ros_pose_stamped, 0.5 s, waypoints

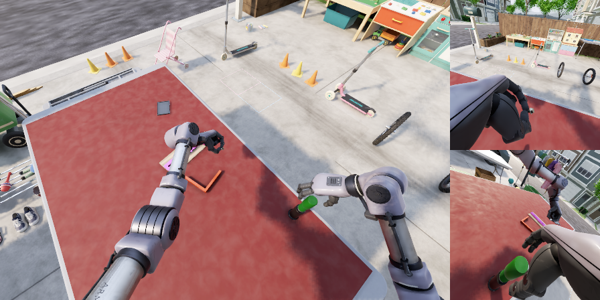R 426 -310 985, -5 2 -100, 37 93 0, 72, tips 15 3 124, 24 90 125, 5 90 125, -11 40 66, -27 38 59. L 670 15 930, -26 -58 -77, -95 31 9, 0, tips 15 -39 108, 21 -51 109, 5 -45 63, -12 -43 56, -28 -40 51. Base. Head 0 58. Camera 229 0 1627, 53 0 -85, 0 -100 0
right_pose: {position: {x: 0.4263, y: -0.3100, z: 0.9846}, orientation: {x: -0.187, y: -0.982, z: -0.005, w: 0.024}}
right_gripper: {position: 0.0722}
right_thumb: {thumb_x: 0.0150, thumb_y: 0.0030, thumb_z: 0.1243}
right_index: {index_x: 0.0244, index_y: 0.0902, index_z: 0.1255}
right_middle: {middle_x: 0.0050, middle_y: 0.0903, middle_z: 0.1253}
right_ring: {ring_x: -0.0113, ring_y: 0.0403, ring_z: 0.0657}
right_little: {little_x: -0.0271, little_y: 0.0378, little_z: 0.0594}
left_pose: {position: {x: 0.6702, y: 0.0150, z: 0.9302}, orientation: {x: 0.564, y: -0.753, z: 0.164, w: 0.297}}
left_gripper: {position: 0.0000}
left_thumb: {thumb_x: 0.0151, thumb_y: -0.0387, thumb_z: 0.1080}
left_index: {index_x: 0.0212, index_y: -0.0507, index_z: 0.1095}
left_middle: {middle_x: 0.0050, middle_y: -0.0448, middle_z: 0.0627}
left_ring: {ring_x: -0.0118, ring_y: -0.0433, ring_z: 0.0559}
left_little: {little_x: -0.0278, little_y: -0.0402, little_z: 0.0508}
base: {forward: 0.0000, left: 0.0000, turn_left: 0.000}
head: {pan: -0.001, tilt: 1.012}

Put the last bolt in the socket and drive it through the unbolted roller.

right_pose: {position: {x: 0.4262, y: -0.3099, z: 0.9431}, orientation: {x: -0.187, y: -0.982, z: -0.005, w: 0.024}}
right_gripper: {position: 0.0719}
right_thumb: {thumb_x: 0.0151, thumb_y: 0.0029, thumb_z: 0.1243}
right_index: {index_x: 0.0245, index_y: 0.0903, index_z: 0.1255}
right_middle: {middle_x: 0.0050, middle_y: 0.0905, middle_z: 0.1254}
right_ring: {ring_x: -0.0116, ring_y: 0.0404, ring_z: 0.0649}
right_little: {little_x: -0.0274, little_y: 0.0380, little_z: 0.0585}
left_thumb: {thumb_x: 0.0174, thumb_y: -0.0467, thumb_z: 0.1039}
left_index: {index_x: 0.0202, index_y: -0.0422, index_z: 0.1036}
left_middle: {middle_x: 0.0050, middle_y: -0.0448, middle_z: 0.0626}
left_ring: {ring_x: -0.0117, ring_y: -0.0434, ring_z: 0.0559}
base: {forward: 0.0001, left: 0.0001, turn_left: 0.000}
head: {pan: 0.001, tilt: 1.012}
